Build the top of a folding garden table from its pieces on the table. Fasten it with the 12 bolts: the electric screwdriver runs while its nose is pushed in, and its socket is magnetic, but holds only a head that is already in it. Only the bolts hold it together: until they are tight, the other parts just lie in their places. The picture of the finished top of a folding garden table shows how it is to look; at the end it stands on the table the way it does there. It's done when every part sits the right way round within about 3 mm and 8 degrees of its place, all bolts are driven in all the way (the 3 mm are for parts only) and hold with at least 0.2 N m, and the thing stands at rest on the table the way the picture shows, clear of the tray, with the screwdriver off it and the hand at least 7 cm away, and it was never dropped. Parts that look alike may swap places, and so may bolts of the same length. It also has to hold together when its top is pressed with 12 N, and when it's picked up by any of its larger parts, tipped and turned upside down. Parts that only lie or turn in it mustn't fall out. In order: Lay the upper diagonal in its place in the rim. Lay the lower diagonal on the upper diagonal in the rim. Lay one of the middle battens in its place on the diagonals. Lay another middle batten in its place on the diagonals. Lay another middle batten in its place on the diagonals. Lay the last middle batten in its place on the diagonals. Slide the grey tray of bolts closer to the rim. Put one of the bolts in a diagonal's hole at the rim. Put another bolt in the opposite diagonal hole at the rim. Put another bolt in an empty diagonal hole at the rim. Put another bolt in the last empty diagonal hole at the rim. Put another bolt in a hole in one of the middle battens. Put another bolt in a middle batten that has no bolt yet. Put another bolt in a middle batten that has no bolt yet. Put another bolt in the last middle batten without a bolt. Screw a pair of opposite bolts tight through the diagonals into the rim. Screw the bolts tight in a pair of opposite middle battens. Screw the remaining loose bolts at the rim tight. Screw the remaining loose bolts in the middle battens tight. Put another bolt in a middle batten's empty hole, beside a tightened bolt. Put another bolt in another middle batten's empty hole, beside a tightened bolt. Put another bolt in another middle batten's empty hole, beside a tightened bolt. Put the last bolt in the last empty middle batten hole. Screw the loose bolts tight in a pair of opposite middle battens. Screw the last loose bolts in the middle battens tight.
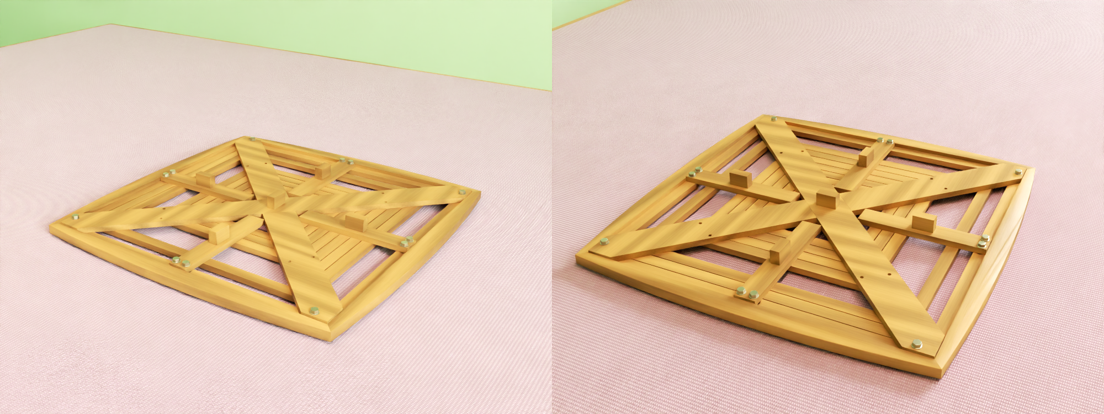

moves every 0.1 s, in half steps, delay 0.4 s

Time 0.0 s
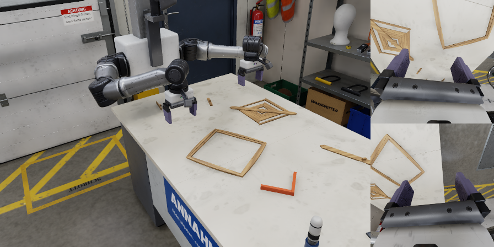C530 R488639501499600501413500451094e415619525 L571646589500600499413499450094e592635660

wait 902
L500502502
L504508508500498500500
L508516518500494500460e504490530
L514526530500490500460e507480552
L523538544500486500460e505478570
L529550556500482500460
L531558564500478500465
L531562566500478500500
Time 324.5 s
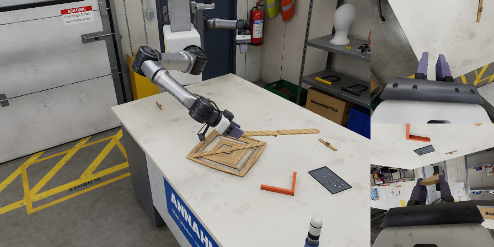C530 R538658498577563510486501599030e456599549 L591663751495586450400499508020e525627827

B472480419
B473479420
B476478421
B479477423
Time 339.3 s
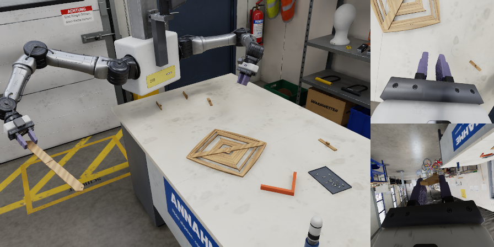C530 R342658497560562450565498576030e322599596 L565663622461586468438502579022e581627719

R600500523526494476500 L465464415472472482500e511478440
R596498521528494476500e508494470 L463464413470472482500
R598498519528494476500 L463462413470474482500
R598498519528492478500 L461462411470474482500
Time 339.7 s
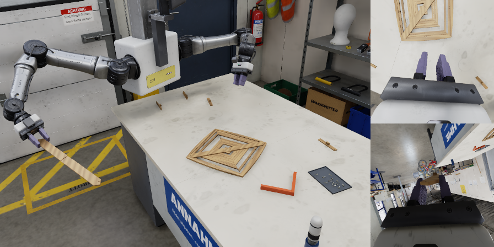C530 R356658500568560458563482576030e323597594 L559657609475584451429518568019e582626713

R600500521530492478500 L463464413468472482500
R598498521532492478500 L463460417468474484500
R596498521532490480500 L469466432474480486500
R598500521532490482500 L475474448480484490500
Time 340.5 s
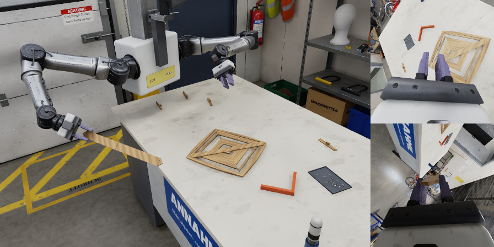C530 R399658508590543490540432561030e327598577 L543641573518555419421558521018e584621675

R594500521532488488500
R596498521532486490500
R596496521534484490500
R594498519534484490500
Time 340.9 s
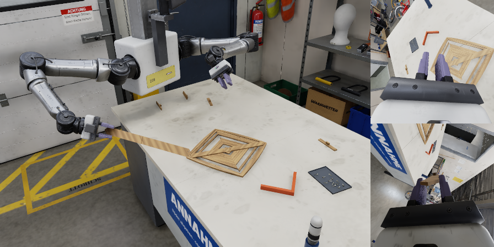C530 R424658512595530509524413543030e332606559 L541639569523550417422560514018e583621670

R596498519532484492500
R596500521532484492500
R594498521532482494500
R594498521532482494500
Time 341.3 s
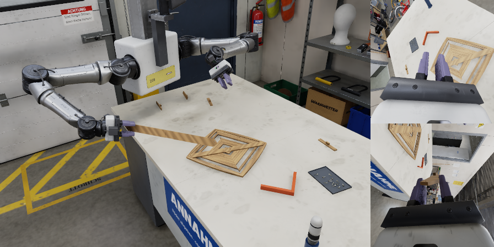C530 R443658516595520524514404524030e338614547 L541639569523550417422560514018e583621670

R596498519532482496500
R596498519532480496500
R594498521530478498500
R594498521528478498500 L502500498
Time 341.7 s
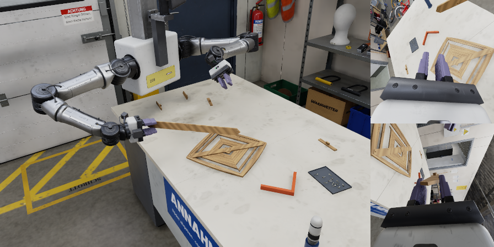C530 R464658520591506540506400500030e350630533 L541640569523550417422560514018e583621670

R594498519528478500500 L504506488
R592498519528478500500e608542476 L508516474
R582498517524478500500 L515528454
R572498515522480500500 L517538440
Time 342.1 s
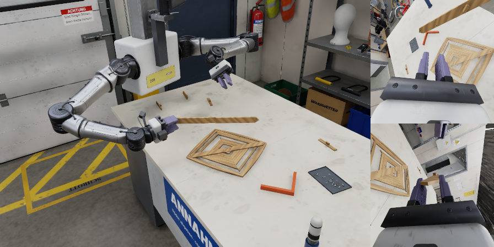C530 R485657524584492554505403477030e369647523 L541639569523550417422561514018e583621670

R552500509516486500500 L515532448
R532500508510492500500 L509522464
R514500506504496502500 L504512482
R504500502
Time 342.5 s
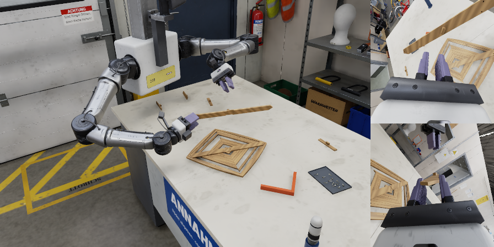C530 R506657528573479565511409459030e393657517 L543643563523550417422560515018e582624666

hold
hold
hold
hold
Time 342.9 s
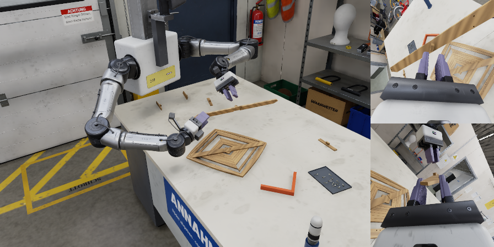C530 R514657530568474569515413452030e403661517 L545648554523550417422560515018e580628661

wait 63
L502502496
L504506490
L506512482
L508516474
L508518470498500500500
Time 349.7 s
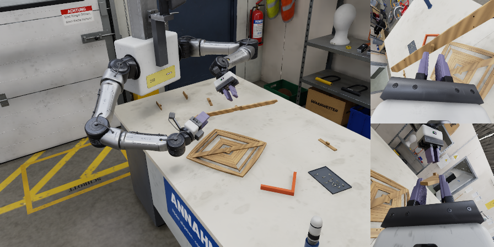C530 R514657530568474569515413453030e403660517 L545648554523550417422560514018e580628661

L508518470
L508514476
L506510482
L506508488500498500500
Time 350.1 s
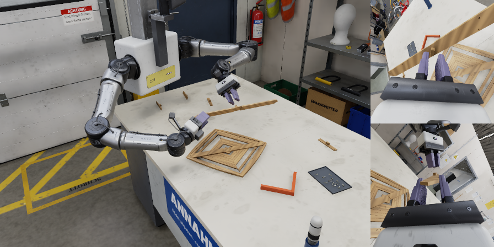C530 R514657530568474569515413453030e403660517 L547651550523550417422560514018e579629658

L504506490e496496492
Re500500500 L502506492
L502504492
hold
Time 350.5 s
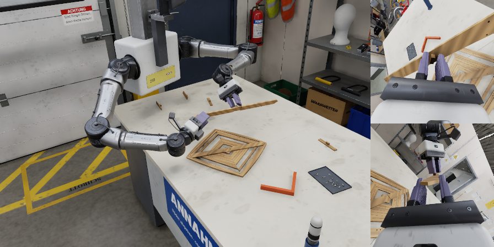C530 R514657530568474569515413453030e403660517 L548654545524549416422561514018e578632655

hold
L502502500500500500482
hold
L500500500
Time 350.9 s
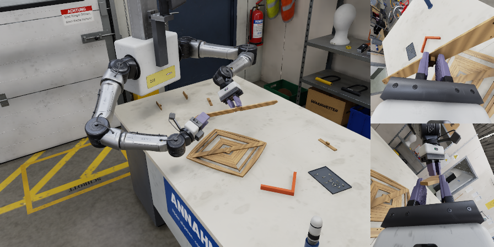C530 R514657530568474568515413453030e403661517 L549655543524550417422561513018e577633653

hold
hold
hold
hold
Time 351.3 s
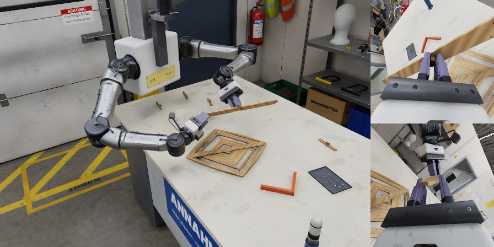C530 R514657530568474569515413453030e403660517 L549655543524550416422561513009e577633653

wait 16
R500500500500500500518
hold
hold
hold
hold
hold
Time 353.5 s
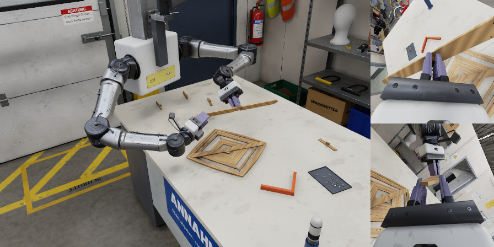C530 R514657530568474568514413453030e403660517 L549655543524550417422561514007e577633653

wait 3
R496502496
R492504492
R484506484
R478508476
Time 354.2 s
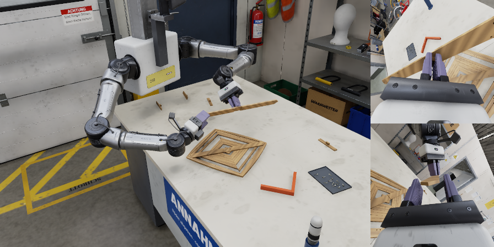C530 R514657530568474569515413453048e403660517 L549655543524550417422561513007e577633653

R465512463
R459516457
R474512472e486514506
R492504490e496532512
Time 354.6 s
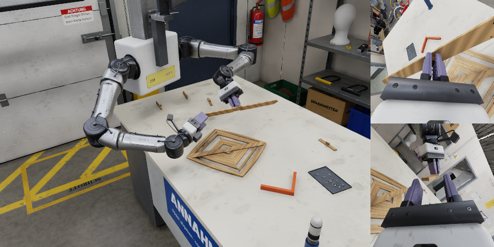C530 R511658527568474568515413453048e402660517 L549655543524550417422561513007e577633653

Re502542516
Re504542518
Re506544520
Re508544522
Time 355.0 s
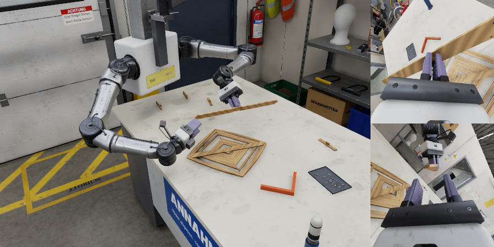C530 R505661520568474568515413453048e397661518 L549655543524550416422560513007e577633653

Re510546522
Re512546524
Re516546526
Re518544528
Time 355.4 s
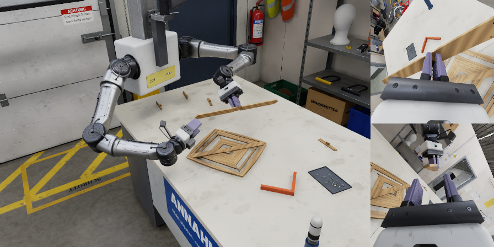C530 R505661520568474569515413453048e398670521 L549655543524550416422561513007e577633653

Re522544530
Re526544532
Re528542532
R494502498500498506492e520532524
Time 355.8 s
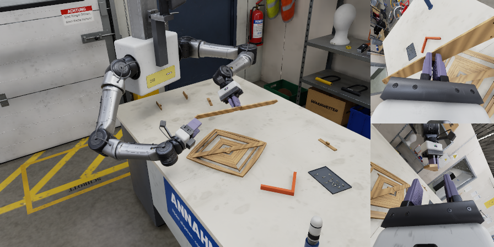C530 R505661520568474569514413453048e402683528 L549655543524550417422561513007e577633653

R476512488498498520500
R460520481497498536500
R454522489497496554500
R458520503495498566500
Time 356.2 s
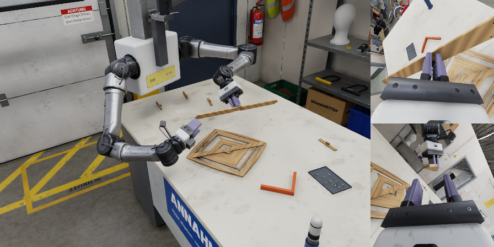C530 R505661521568474569515413453048e406690533 L549655543524550417422561513007e577633653

R464522509493502570500
R464522509493508572500
R460522507493514572500e452430477
R458522507493518572500
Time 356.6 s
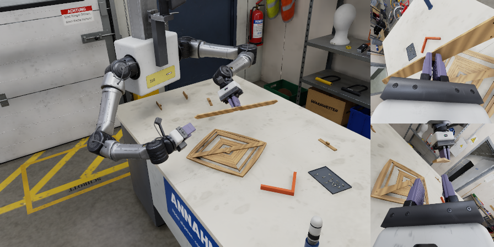C530 R497665518571498570543422455040e398685530 L549655543524549416422561513007e577633653

R460522507491522570500
R460520507489526566500
R460520505487530564500
R458520505485534562500
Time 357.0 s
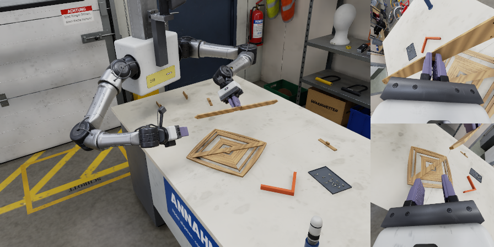C530 R488670520565540564575454453040e385669524 L549655543524549416422561513007e577633653

R458518505483538558500
R458516505479540556500
R458516503477542552500
R458514503475544548500
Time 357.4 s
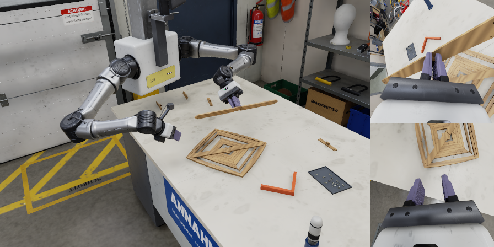C530 R479675522548574547578489438040e379656521 L549655543524550416422561513007e577633653

R458512503473544544500
R464510501473540538500
R476508500478530526500e520518498
R486504502486518516500e524560508
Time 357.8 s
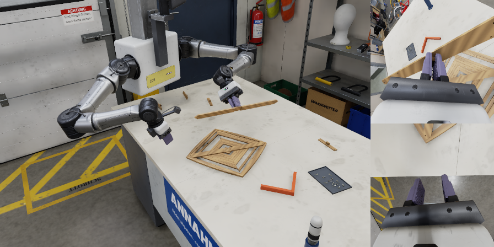C530 R469678523523595522556506417040e378649519 L549655543524550417422561513007e577633653

R492504502494510508500e520564512
hold
hold
hold
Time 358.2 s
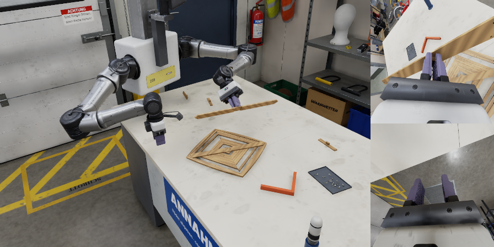C530 R462680523502600501531500405040e381650518 L549655543524550417422561513007e577633653

hold
hold
hold
hold
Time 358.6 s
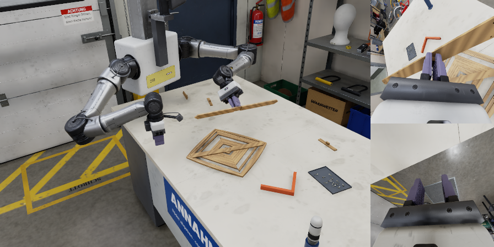C530 R461680523500600499528500404040e383658520 L549655543524549416422561513007e577633653

hold
hold
hold
hold
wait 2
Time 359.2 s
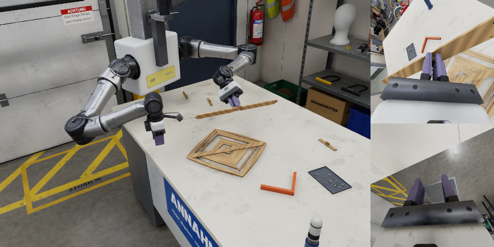C530 R461680524500600500528500404040e383658520 L549655543524550417422561513007e577633653

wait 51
L500504500502498504500
L498512502504494510500
L496524506508488520500e498502494
L494534510512482532500
L492544512519474542500
L490554514523468548500
L488560516527462548500
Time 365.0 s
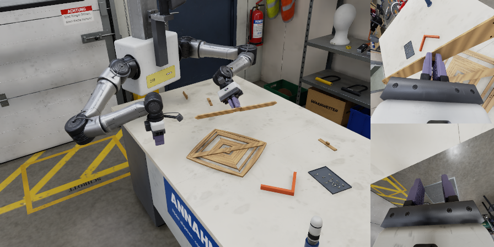C530 R461680524500600500528500404040e383658520 L549657543524553418418556512007e577633653

L488560516527458548500
L486560518527456544500
L488560518529454540500e484522476
L488556518531452536500
